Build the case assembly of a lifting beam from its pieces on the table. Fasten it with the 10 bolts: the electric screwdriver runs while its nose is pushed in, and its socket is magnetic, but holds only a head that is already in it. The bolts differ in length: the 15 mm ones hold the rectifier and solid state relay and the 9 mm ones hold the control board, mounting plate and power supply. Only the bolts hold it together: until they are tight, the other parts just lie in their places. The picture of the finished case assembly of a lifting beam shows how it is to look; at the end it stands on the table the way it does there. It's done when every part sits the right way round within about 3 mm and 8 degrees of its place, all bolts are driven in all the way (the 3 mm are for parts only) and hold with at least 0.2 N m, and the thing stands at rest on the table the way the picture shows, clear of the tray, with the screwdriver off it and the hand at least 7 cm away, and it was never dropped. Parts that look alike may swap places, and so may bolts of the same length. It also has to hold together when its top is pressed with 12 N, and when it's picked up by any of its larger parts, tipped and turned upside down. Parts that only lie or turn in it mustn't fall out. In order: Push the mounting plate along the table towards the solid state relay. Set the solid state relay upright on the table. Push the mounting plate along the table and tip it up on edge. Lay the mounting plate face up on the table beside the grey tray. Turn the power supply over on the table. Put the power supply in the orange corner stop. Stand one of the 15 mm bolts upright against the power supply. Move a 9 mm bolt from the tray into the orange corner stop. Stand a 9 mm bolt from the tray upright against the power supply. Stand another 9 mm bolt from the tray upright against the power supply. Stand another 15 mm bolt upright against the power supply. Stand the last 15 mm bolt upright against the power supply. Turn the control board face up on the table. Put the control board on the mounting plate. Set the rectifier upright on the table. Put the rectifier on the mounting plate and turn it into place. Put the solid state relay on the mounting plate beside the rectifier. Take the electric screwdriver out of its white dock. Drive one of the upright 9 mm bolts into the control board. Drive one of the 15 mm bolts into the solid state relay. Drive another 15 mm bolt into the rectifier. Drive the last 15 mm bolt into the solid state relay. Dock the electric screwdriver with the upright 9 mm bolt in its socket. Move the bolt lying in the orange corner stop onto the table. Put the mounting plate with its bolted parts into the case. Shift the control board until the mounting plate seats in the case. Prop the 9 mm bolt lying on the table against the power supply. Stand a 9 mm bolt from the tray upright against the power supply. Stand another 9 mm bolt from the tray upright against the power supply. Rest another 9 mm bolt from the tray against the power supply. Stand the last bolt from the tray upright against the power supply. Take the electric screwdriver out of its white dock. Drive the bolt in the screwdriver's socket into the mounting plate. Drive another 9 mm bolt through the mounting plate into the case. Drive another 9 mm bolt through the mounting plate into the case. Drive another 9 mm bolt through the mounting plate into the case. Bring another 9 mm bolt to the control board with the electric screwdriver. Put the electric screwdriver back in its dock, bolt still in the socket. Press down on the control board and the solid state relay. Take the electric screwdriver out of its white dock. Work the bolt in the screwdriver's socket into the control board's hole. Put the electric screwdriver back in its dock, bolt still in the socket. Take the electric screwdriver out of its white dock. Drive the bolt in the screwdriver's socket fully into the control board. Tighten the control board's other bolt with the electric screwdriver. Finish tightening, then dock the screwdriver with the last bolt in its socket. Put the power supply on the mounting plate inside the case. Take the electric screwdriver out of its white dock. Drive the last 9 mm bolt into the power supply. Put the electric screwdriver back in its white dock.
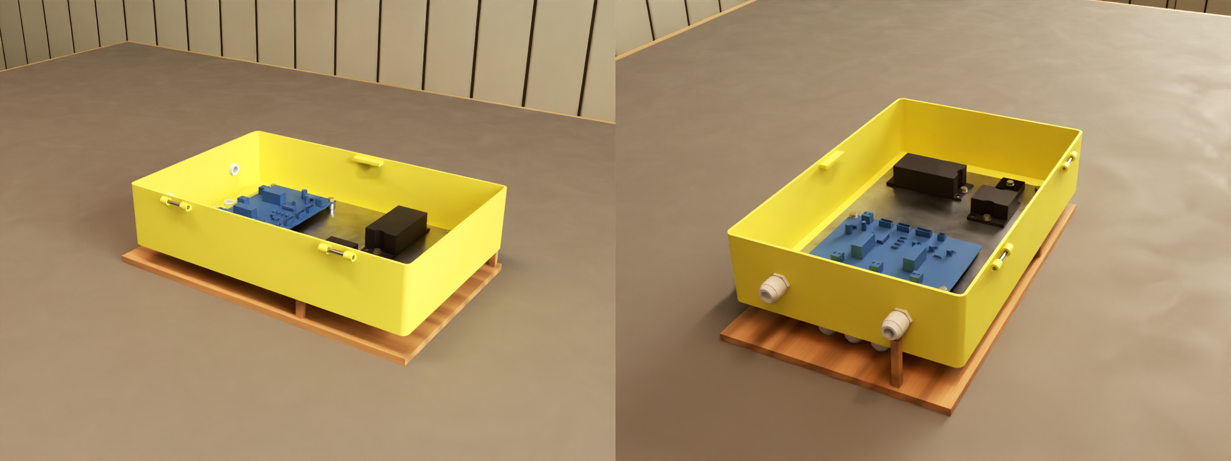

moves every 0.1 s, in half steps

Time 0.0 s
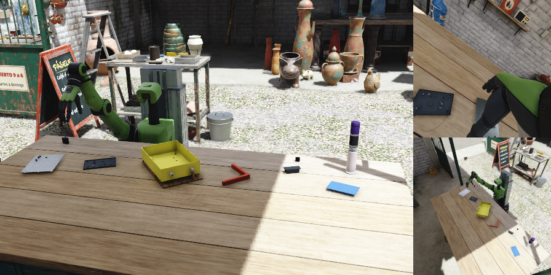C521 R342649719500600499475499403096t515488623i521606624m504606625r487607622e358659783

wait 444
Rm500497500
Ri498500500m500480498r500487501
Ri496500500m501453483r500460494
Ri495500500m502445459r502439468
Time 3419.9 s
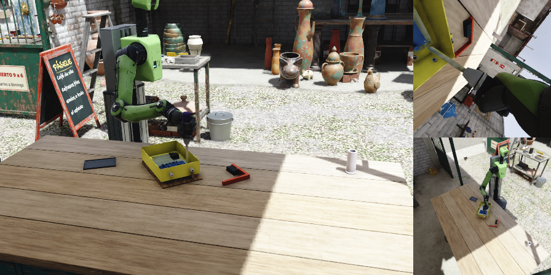C521 R474651653498511401599514499000t536563603i519535571m505534571r491530566e394652743

hold
hold
hold
hold
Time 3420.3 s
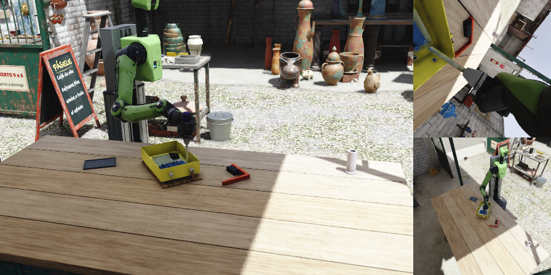C521 R474651653498511401599514499000t536563603i519535571m505534571r491530566e394652743

Rr499511487
hold
hold
hold
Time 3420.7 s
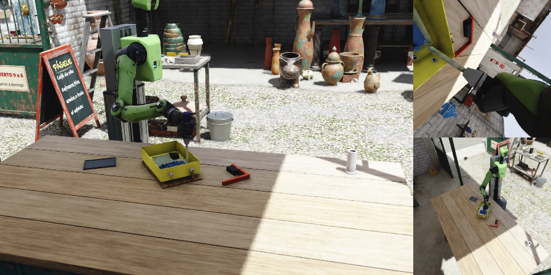C521 R474651653498511401599514499000t536563603i519535571m505534571r491530566e394652743

Rr500511487
hold
hold
hold
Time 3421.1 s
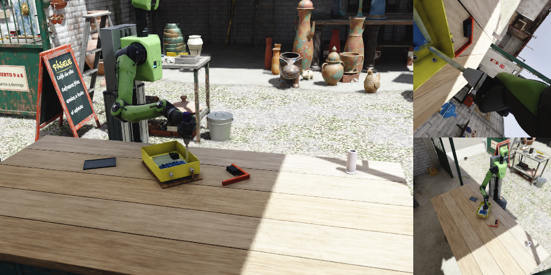C521 R474651653498511401599514499000t536563603i520535571m505534571r491530566e394652743

Ri502511485
hold
Rm500509487
hold
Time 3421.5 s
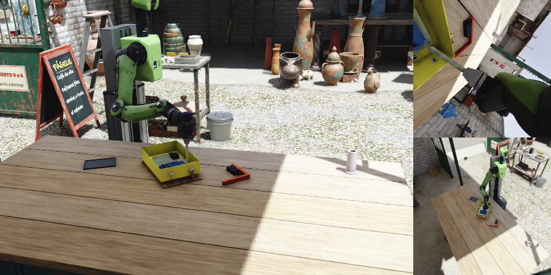C521 R474651653498511401599514499000t536563603i520535571m505534571r491530566e394652743

hold
hold
hold
Rr499511486
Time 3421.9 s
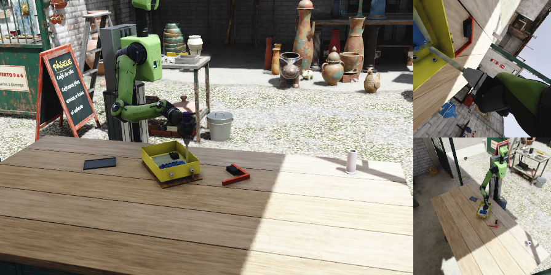C521 R474651653498511401599514499000t536563603i520535571m505534571r491530566e394652743

hold
hold
hold
hold
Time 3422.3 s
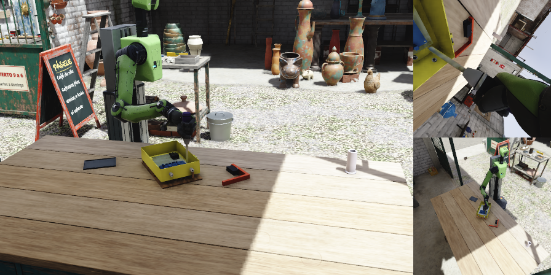C521 R474651653498511401599514499000t536563603i520535571m505534570r491530566e394652743

hold
hold
hold
hold
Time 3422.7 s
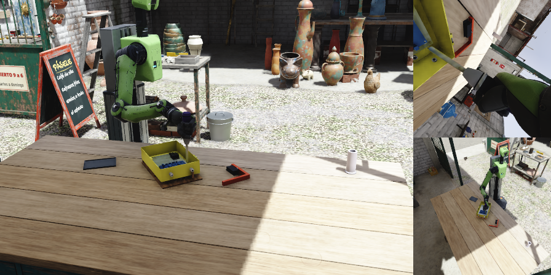C521 R474651653498511401599514499000t536563603i520535571m505534570r491530566e394652743

hold
hold
hold
Rm501509488
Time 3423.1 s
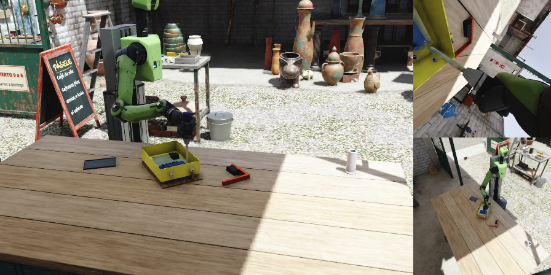C521 R474651653498511401599514499000t536563603i520535571m505534570r491530566e394652743

Rr498511487
hold
hold
hold
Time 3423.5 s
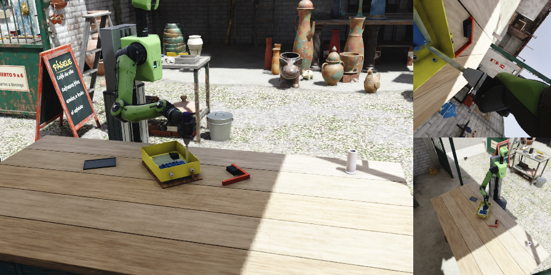C521 R474651653498511401599514499000t536563603i520535571m506534571r491530566e394652743

Rr499511487
hold
hold
Rm500509488
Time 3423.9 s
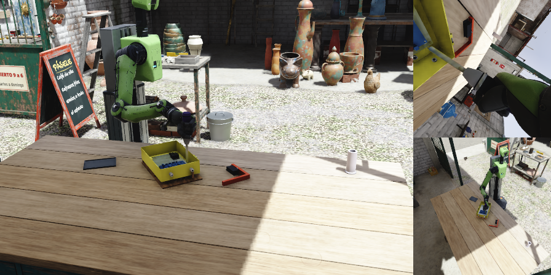C521 R474651653498511401599514499000t536563603i520535571m506534571r491530566e394652743

hold
hold
hold
hold
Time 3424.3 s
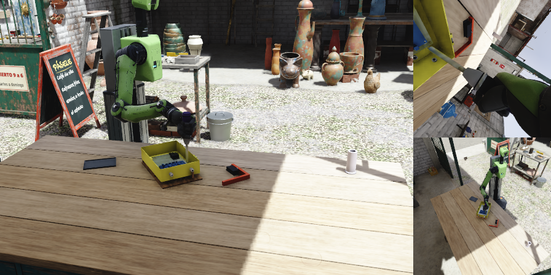C521 R474651653498511401599514499000t536563603i520535571m506534571r491530566e394652743

hold
hold
Rr500511487
hold
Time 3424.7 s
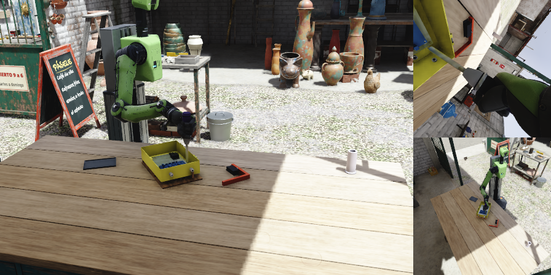C521 R474651653498511401599514499000t536563603i520535571m506534571r491530566e394652743

hold
hold
hold
hold
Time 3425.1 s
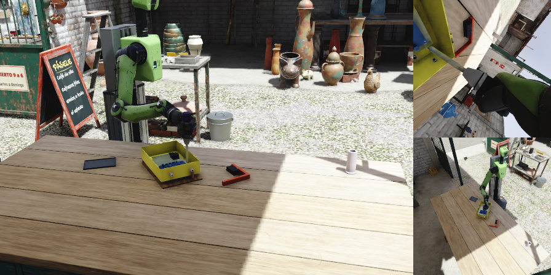C521 R474651653498511401599514499000t536563603i520535571m506534571r491530566e394652743

Rr499511487
hold
hold
hold
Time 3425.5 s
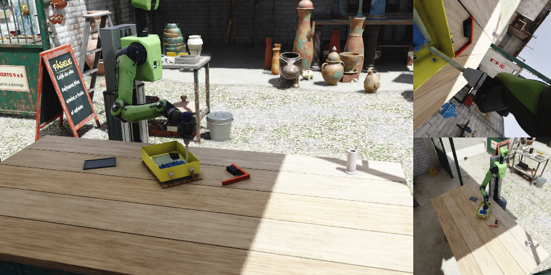C521 R474651653498511401599514499000t536563603i520535571m506534571r491530566e394652743

hold
hold
hold
hold
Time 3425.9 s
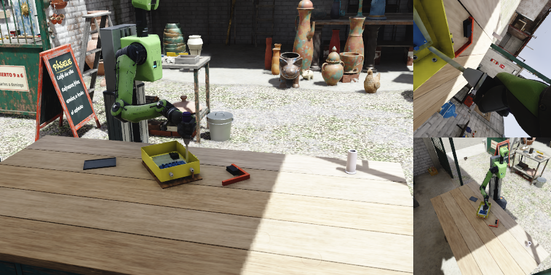C521 R474651653498511401599514499000t536563603i520535571m506534571r491530566e394652743

hold
hold
hold
hold
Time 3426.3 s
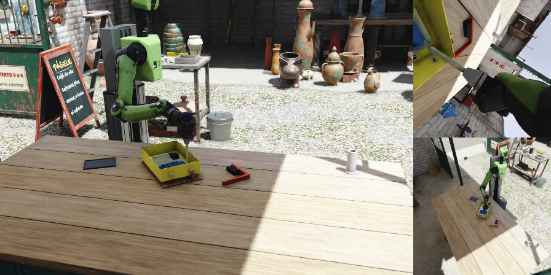C521 R474651653498511401599514499000t536563603i520535571m506534571r491530566e394652743

hold
hold
Rm500509488
Rr498511487
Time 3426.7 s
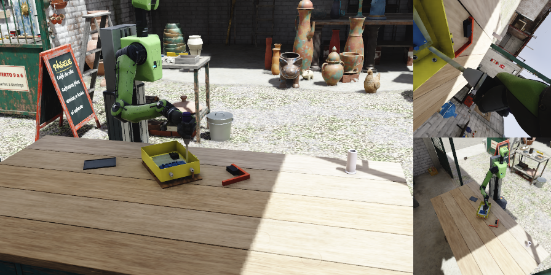C521 R474651653498511401599514499000t536563603i520535571m506534571r491530566e394652743

hold
hold
hold
hold
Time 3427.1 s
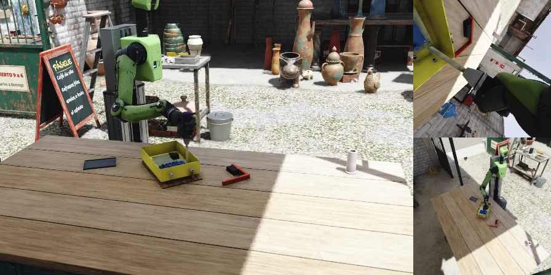C521 R474651653498511401599514499000t536563603i520535571m505534571r491530566e394652743

Rr499511487
hold
hold
hold
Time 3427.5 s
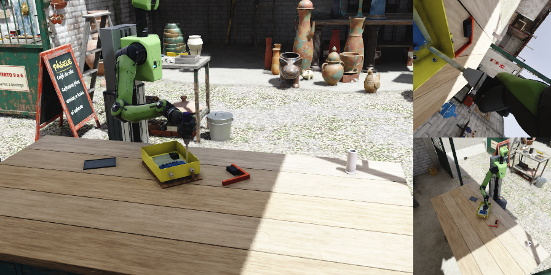C521 R474651653498511401599514499000t536563603i520535571m505534571r491530566e394652743

hold
hold
Rr500511487
hold
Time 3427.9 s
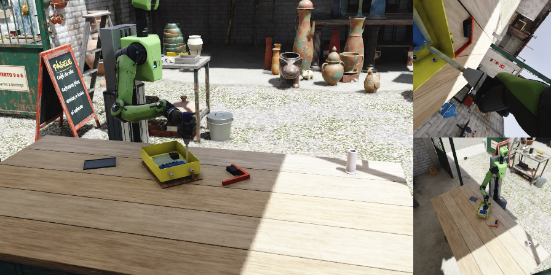C521 R474651653498511401599514499000t536563603i520535571m505534571r491530566e394652743

hold
hold
hold
hold
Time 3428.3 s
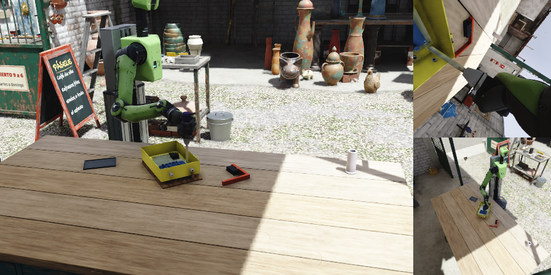C521 R474651653498511401599514499000t536563603i520535571m505534571r491530566e394652743

hold
hold
hold
hold
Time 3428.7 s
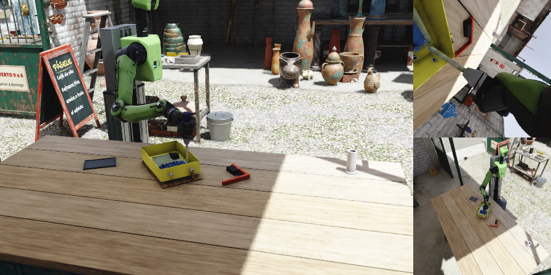C521 R474651653498511401599514499000t536563603i520535571m505534571r491530566e394652743

Rr499511486
hold
hold
hold
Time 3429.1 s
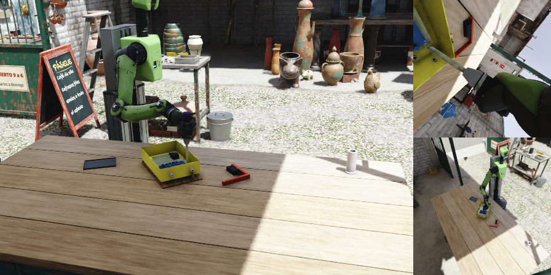C521 R474651653498511401599514499000t536563603i520535571m505534571r491530566e394652743

hold
hold
hold
hold
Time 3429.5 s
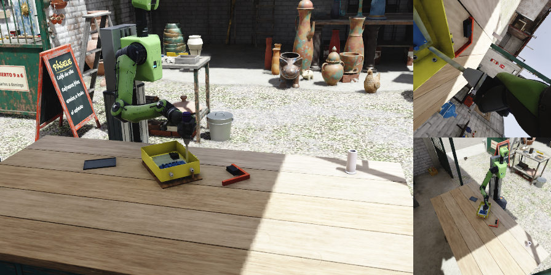C521 R474651653498511401599514499000t536563603i520535571m505534571r491530566e394652743

hold
hold
hold
Rr498511487
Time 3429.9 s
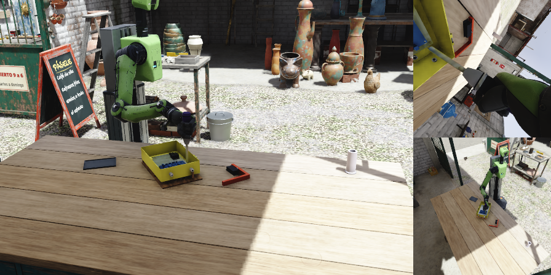C521 R474651653498511401599514499000t536563603i520535571m505534571r491530566e394652743

hold
hold
Rm500509487
hold
